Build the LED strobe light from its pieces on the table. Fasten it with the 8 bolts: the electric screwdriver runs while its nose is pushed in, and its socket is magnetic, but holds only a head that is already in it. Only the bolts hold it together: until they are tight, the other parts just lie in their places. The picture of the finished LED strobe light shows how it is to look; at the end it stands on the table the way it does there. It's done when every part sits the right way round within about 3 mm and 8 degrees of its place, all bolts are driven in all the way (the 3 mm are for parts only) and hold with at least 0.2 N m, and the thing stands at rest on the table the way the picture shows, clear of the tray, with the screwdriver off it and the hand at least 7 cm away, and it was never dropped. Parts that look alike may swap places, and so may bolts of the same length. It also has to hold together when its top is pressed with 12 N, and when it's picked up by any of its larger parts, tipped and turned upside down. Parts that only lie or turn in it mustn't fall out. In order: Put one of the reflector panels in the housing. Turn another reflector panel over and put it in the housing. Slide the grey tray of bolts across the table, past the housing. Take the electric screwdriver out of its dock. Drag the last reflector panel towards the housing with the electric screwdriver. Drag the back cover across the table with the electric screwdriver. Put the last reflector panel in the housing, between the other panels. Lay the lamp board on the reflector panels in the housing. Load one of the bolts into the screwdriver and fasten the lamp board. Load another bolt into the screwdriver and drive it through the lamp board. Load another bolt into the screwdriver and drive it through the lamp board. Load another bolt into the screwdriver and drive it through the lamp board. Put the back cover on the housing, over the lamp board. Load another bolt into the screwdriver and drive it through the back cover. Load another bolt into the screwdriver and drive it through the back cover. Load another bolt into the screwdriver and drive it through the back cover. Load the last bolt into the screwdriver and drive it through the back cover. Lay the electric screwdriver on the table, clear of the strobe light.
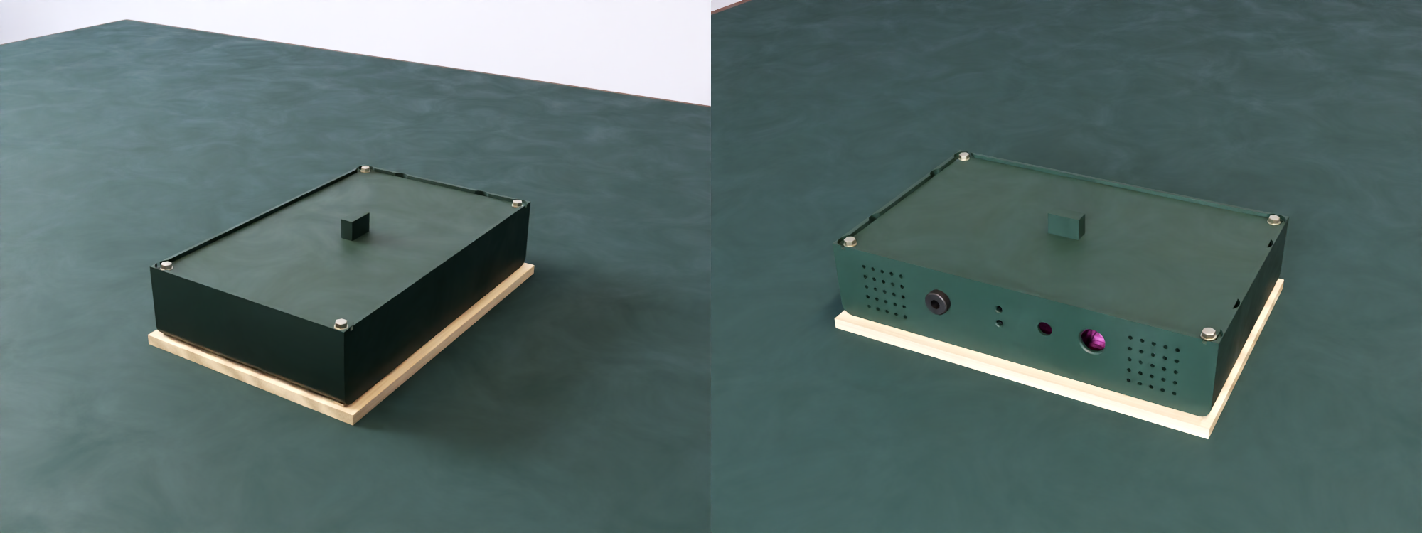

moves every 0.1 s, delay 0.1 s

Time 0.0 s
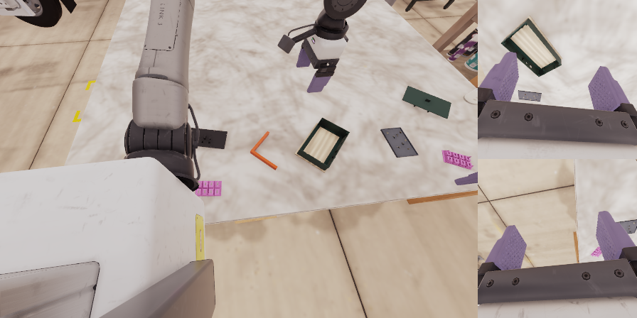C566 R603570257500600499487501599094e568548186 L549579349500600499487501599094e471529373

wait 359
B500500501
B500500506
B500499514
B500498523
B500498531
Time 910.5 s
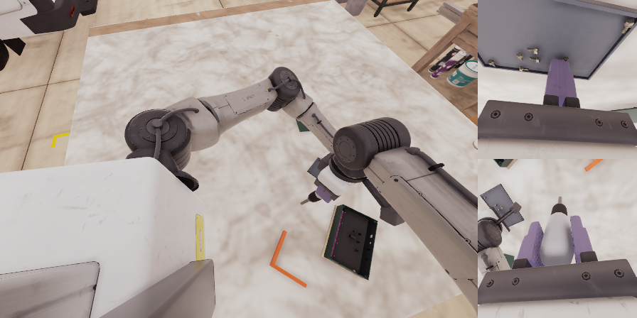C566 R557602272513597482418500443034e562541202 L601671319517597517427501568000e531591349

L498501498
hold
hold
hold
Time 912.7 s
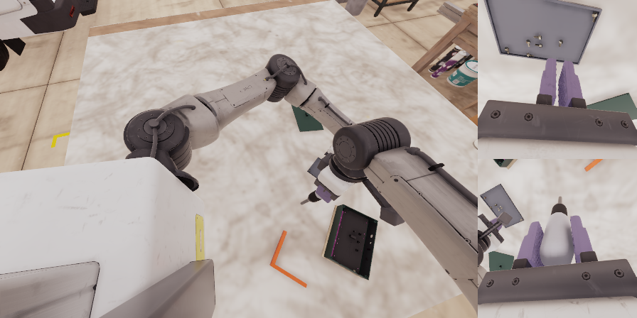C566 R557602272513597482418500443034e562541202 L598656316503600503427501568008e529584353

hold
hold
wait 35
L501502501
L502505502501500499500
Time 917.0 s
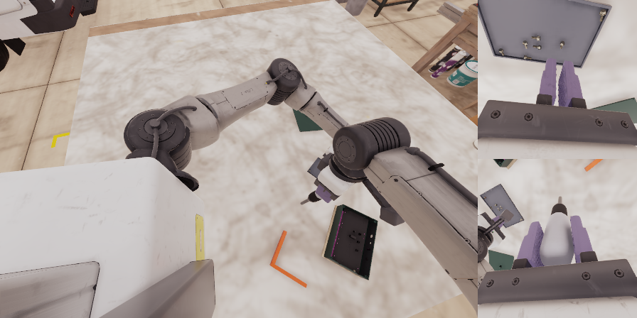C566 R557602272513597482418500443034e562541202 L600665319507600507426500567008e530587351

L503522505503499497500
L501516503
L500510502
L500505501
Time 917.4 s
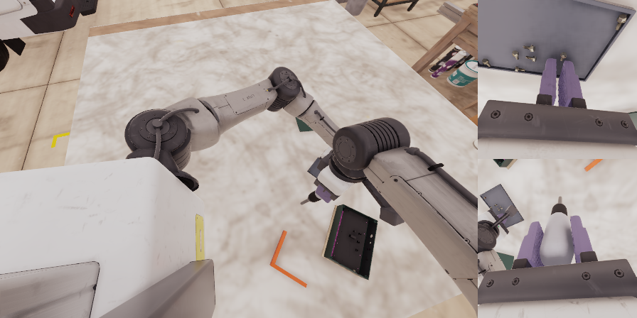C566 R557602272513597482418500443034e562541202 L600672320509599510425500567008e531591349

L500502501
hold
hold
L500500500
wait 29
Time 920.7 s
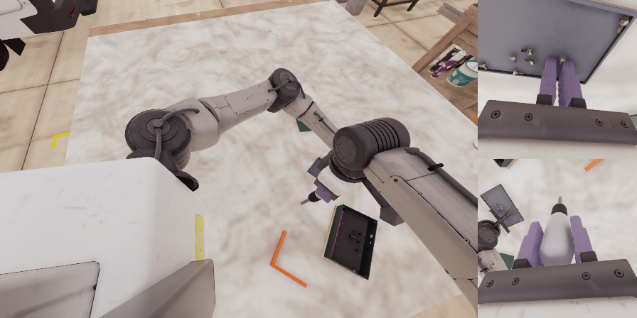C566 R557602272513597482418500443034e562541202 L600673321509599510425500567008e531592349

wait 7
L499499500
L498499499
L499500500
L500501501
L501501501500500500497
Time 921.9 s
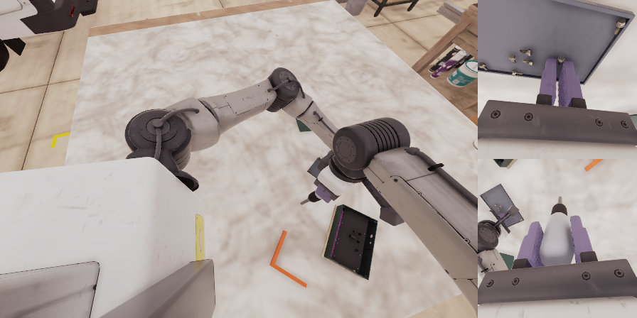C566 R557602272513597482418500443034e562541202 L600673321509599510425500567008e530592349

hold
hold
L500500500
hold
L500500500500500500497
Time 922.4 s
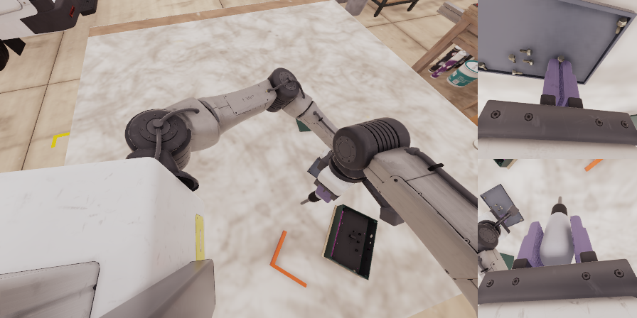C566 R557602272513597482418500443034e562541202 L600673320509599510425500567002e530592349

hold
hold
L500500500500500500506
hold
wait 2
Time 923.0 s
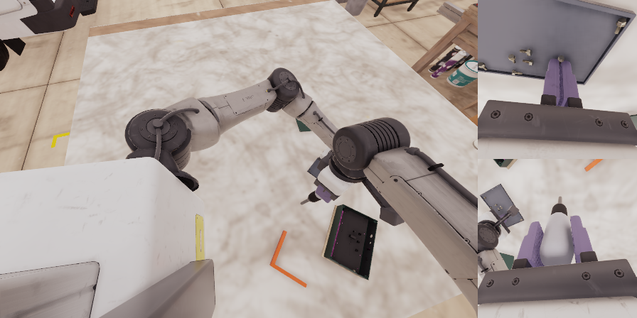C566 R557602272513597482418500443034e562541202 L600673320509599510425500567002e530592349

hold
hold
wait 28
L500498500
L500494500
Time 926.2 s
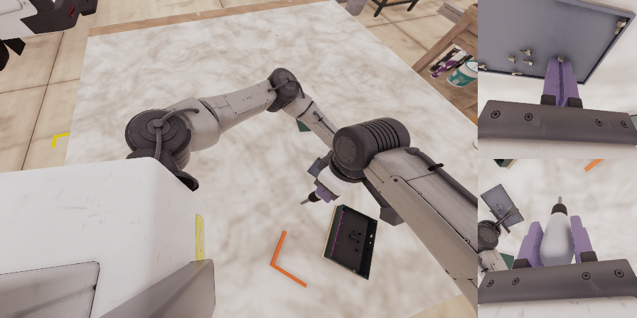C566 R557602272513597482418500443034e562541202 L600673320509599510425500567002e530592349

L498493498497500502500
L496496495493500506500
L495502495493500506500
L497506496
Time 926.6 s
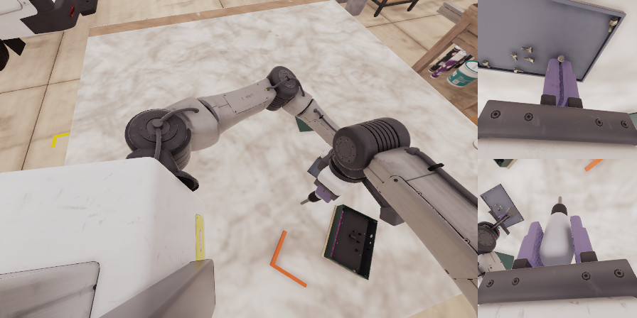C566 R557602272513597482418500443034e562541202 L599671320505600505425501567002e530591350

L499507499499500501500
L501505500
hold
L500501500
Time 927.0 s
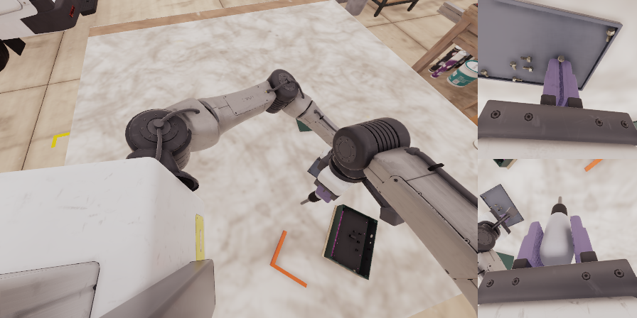C566 R557602272513597482418500443034e562541202 L598673319502600502425501567002e530593349

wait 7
L500500500500500500515
L500500500500500500507
hold
hold
hold
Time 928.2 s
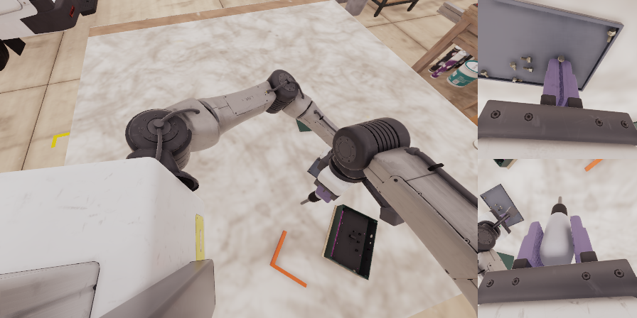C566 R557602272513597482418500443034e562541202 L598673319503600502425501567005e530593349

hold
hold
L500500500
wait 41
L500499500
L500499499
L500500499
hold
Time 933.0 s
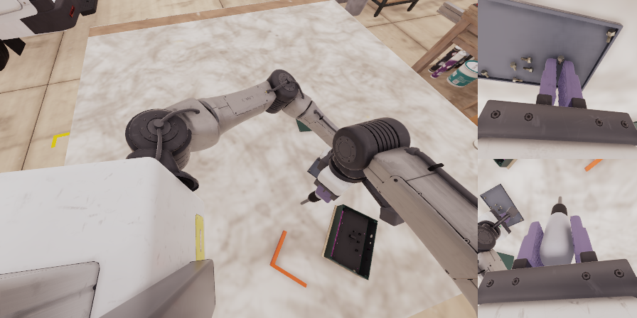C566 R557602272513597482418500443034e562541202 L598673318503600502425501567008e530593349

L500501500500500500497
hold
hold
hold
L500500500500500500497
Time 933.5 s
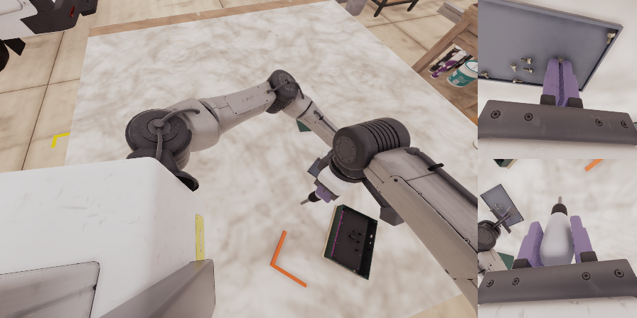C566 R557602272513597482418500443034e562541202 L598673318503600502425501567002e530593349

hold
hold
L500500500500500500504
hold
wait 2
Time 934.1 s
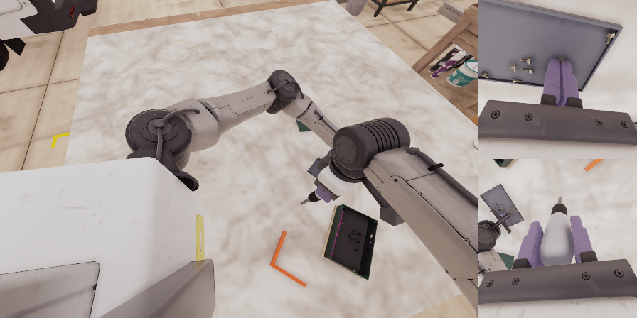C566 R557602272513597482418500443034e562541202 L598673318503600502425501567002e530593349

hold
hold
hold
hold
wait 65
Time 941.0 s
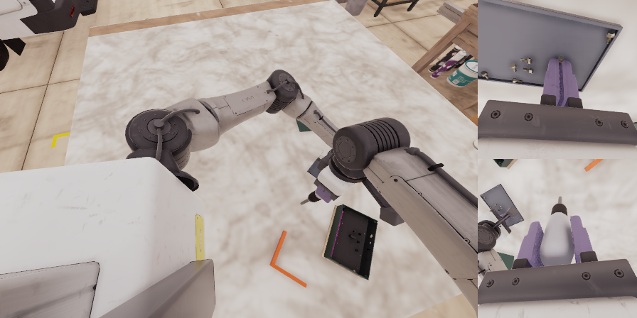C566 R557602272513597482418500443034e562541202 L598673318503600502425501567002e530593349

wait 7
R502498502 L500496500
R504496504 L499490500e500491503
R508493508 L496481498495498502500
R513491513 L492474495489495504500
R516491518 L485480491481491507500
